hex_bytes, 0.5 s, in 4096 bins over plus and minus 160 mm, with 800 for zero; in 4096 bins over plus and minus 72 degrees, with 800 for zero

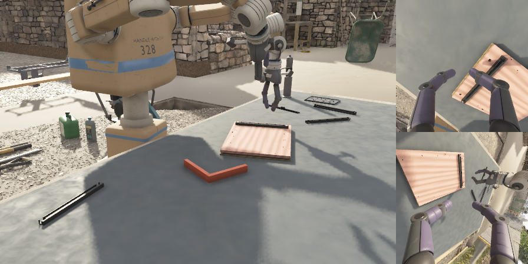R 194 173 1053, 26 71 65, 26 -70 66, 40, tips 0 -28 146, 0 28 146. L 280 360 1350, -1 100 1, 36 2 -93, 26, tips 0 22 146, 0 -20 146. Base. Camera 1196, 0 33 95, 100 0 0

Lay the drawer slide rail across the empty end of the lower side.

800808807800800800AFD800800800800800800C594567E77F37F32A7C7E800800800800800800800800800
